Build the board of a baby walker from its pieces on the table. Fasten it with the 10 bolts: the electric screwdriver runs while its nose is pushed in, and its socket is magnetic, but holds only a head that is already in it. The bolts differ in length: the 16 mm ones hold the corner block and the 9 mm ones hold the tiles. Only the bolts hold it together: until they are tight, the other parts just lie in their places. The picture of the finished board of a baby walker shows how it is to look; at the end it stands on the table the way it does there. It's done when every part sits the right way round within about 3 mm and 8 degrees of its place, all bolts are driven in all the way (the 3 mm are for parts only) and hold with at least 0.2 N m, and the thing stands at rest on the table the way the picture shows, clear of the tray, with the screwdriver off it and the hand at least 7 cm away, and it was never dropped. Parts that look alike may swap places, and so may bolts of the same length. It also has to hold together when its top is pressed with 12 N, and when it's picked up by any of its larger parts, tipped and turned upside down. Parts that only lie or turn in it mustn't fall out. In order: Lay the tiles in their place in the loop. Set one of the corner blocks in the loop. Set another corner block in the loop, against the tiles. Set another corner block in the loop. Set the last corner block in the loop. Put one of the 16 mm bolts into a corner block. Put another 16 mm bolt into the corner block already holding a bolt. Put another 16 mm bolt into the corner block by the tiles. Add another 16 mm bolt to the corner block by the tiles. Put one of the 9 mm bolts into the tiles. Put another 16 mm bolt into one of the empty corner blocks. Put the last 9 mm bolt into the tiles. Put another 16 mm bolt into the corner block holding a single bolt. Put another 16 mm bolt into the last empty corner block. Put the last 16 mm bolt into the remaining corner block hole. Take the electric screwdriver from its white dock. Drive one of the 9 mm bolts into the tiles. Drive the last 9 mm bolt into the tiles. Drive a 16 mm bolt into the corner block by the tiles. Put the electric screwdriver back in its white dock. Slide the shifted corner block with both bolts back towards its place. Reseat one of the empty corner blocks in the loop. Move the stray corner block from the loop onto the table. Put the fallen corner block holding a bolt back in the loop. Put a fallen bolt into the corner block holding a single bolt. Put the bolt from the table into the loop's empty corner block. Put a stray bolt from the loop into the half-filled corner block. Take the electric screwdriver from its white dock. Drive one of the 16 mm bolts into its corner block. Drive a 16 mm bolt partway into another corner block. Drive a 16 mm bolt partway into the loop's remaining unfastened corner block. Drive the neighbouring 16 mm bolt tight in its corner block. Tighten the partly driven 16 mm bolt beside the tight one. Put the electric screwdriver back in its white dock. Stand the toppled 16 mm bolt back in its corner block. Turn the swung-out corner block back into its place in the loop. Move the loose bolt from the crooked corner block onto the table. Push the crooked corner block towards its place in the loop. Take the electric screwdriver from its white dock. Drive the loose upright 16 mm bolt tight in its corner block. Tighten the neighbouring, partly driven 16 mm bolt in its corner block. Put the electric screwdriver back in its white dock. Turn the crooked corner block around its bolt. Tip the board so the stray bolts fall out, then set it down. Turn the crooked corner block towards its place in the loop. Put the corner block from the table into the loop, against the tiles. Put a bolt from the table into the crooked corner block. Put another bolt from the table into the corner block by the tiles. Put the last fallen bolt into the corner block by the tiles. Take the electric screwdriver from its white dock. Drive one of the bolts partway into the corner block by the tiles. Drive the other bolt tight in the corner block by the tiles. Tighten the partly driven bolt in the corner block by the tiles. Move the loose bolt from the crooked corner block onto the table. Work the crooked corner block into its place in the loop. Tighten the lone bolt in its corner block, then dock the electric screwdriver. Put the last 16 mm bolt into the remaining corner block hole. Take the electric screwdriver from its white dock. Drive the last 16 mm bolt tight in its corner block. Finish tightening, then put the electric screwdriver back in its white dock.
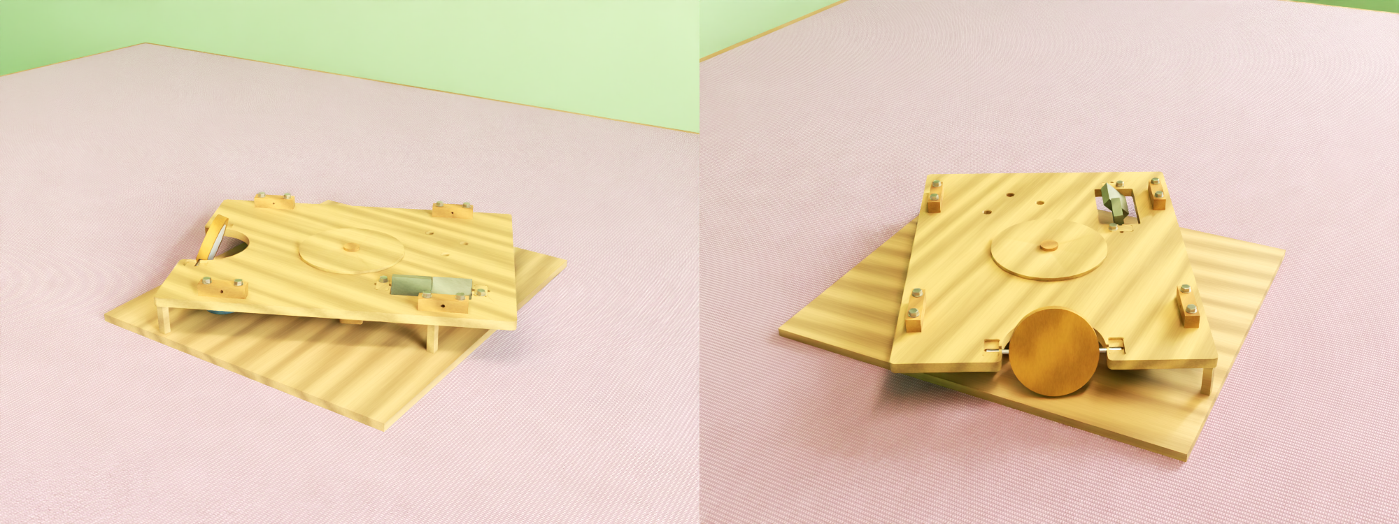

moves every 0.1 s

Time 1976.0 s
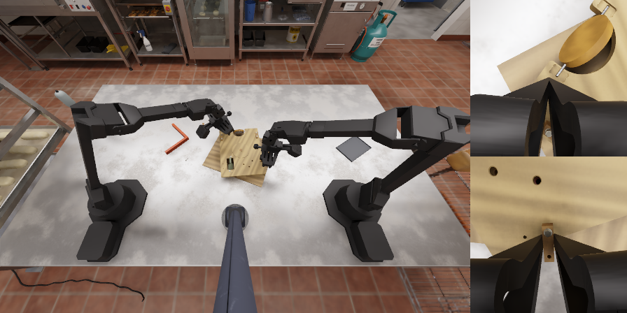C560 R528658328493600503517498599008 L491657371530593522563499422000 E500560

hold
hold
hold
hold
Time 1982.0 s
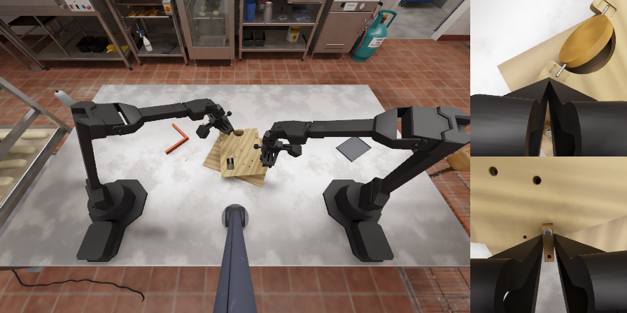C560 R528658328493600503517498599008 L491657371530593522563499422000 E500560

hold
hold
hold
hold
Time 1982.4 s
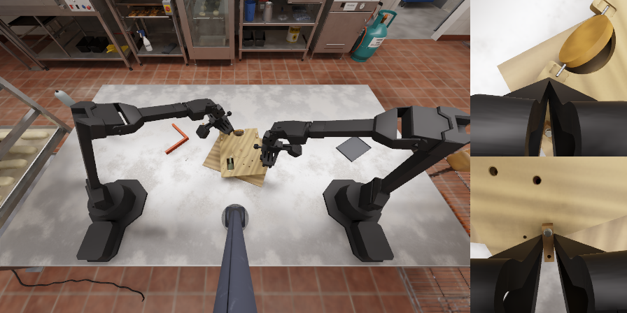C560 R528658328493600503517498599008 L491657371530593522563499422000 E500560

hold
hold
hold
hold
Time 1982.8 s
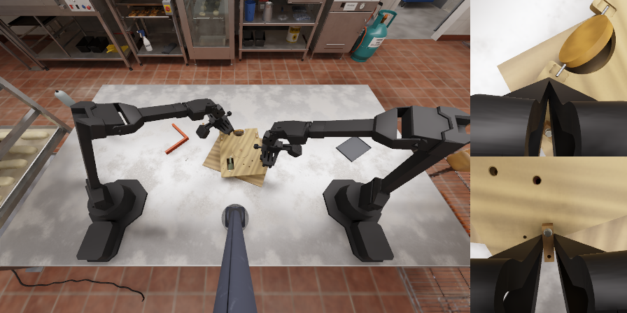C560 R528658328493600503517498599008 L491657371530593522563499422000 E500560

hold
hold
hold
hold
